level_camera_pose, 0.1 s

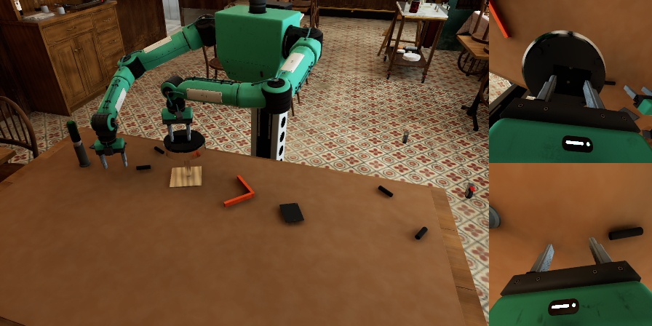R -561 827 1130, 0 100 0, 99 0 17, 72. L -253 666 1091, -1 100 1, -100 -1 -9, 55. Base. Camera 864, 0 59 81, 100 0 0
R360707532500600500599500517072 L437667523499600501400499491055 B500500500

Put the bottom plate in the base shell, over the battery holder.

L437667522500600500400500491066
